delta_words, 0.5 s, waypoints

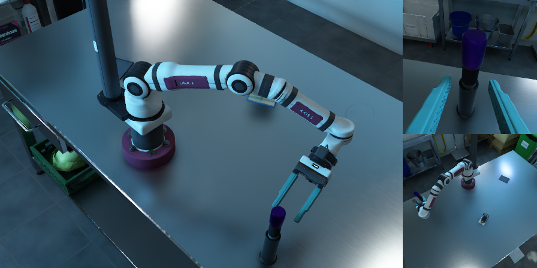R 219 933 623, -58 47 -67, -76 0 65, 52. Camera 1102, 1 73 69, 100 -1 0

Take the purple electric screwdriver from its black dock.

R left 15 down 9 near 18
